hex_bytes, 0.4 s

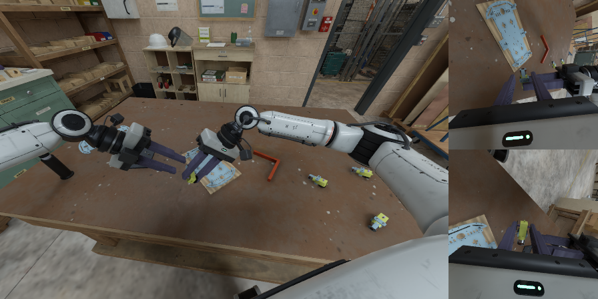R -106 397 298, -65 73 -21, -69 -68 -23, 36. L -154 368 323, 69 70 19, 67 -71 22, 44. Base. Head -18 43. Camera 537, 0 68 73, 100 0 0

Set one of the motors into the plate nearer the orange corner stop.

5CC583809CE48815D6FFC7135364ADAF58237F1A7C800800800800800
